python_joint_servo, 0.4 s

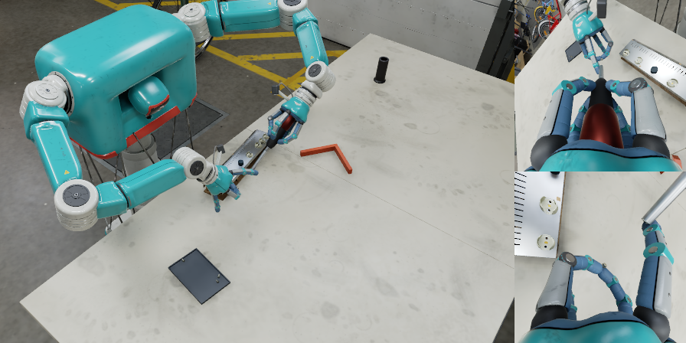R joints 68 40 -72 108 -117 50 -72, 457 -3 79, 25 56 -79, 92 -40 0, 0, tips 0 -6 110, 75 0 122, 0 5 110, -81 0 120. L joints 86 63 -87 90 -29 55 -160, 486 140 202, -13 -78 -62, -99 6 13, 23, tips 0 19 121, 17 0 122, 0 -17 121, -18 0 121. Torso joints 387. Base. Camera 1098 -713 1091, -45 56 -70, 78 63 0
right.servo_j([1.184, 0.699, -1.254, 1.878, -2.049, 0.874, -1.261])
right.gripper.move(0.000)
right.move_thumb(0.000, -0.006, 0.110)
right.move_index(0.075, 0.000, 0.122)
right.move_middle(0.000, 0.005, 0.110)
right.move_ring(-0.081, 0.000, 0.120)
left.servo_j([1.509, 1.108, -1.524, 1.578, -0.503, 0.965, -2.798])
left.gripper.move(0.023)
left.move_thumb(0.000, 0.019, 0.121)
left.move_index(0.017, 0.000, 0.122)
left.move_middle(0.000, -0.017, 0.121)
left.move_ring(-0.018, 0.000, 0.121)
torso.move(0.387)
base.move(0.000, 0.000, 0.000)

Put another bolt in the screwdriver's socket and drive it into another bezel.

right.servo_j([1.186, 0.698, -1.254, 1.879, -2.048, 0.877, -1.259])
right.move_thumb(0.000, 0.001, 0.105)
right.move_middle(0.000, -0.005, 0.101)
right.move_ring(-0.084, 0.000, 0.118)
left.servo_j([1.484, 1.053, -1.533, 1.601, -0.535, 0.884, -2.778])
left.gripper.move(0.008)
left.move_thumb(0.000, -0.001, 0.108)
left.move_index(-0.015, 0.003, 0.099)
left.move_middle(-0.001, 0.014, 0.100)
left.move_ring(0.014, 0.002, 0.098)
